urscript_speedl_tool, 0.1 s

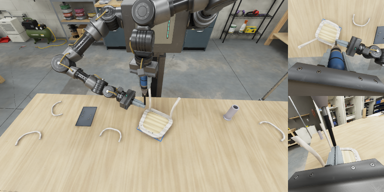R -14 575 454, 91 13 -39, -39 1 -92, 2. L -6 414 450, 0 100 -1, -94 0 33, 35. Base. Camera 713, -1 74 67, 100 2 0

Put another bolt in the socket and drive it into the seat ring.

speedl(in_tool([-0.010, 0.000, 0.001, 0.00, 0.00, 0.00]), a=5) # right
rq_move(255) # right
speedl(in_tool([0.000, 0.000, 0.000, 0.00, 0.00, 0.00]), a=5) # left
rq_move(255) # left
set_base([0.000, 0.000, 0.00])
